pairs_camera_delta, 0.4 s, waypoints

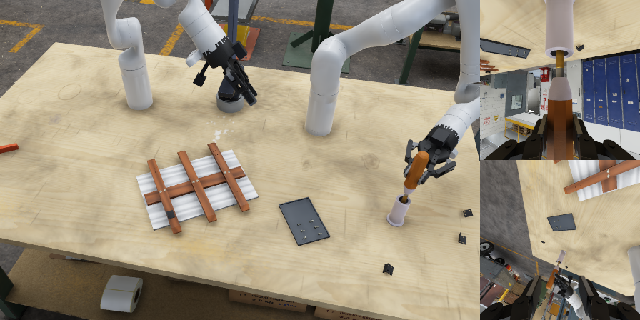R 23 -167 1094, 59 75 31, 5 -42 91, 51. L 455 33 1129, -66 68 -32, 74 49 -47, 30. Camera 1014, 0 -70 -71

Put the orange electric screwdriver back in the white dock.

L: position x=-1 y=+25 z=+27 rotation rx=+0.0 ry=-0.1 rz=+0.0 grip=-30
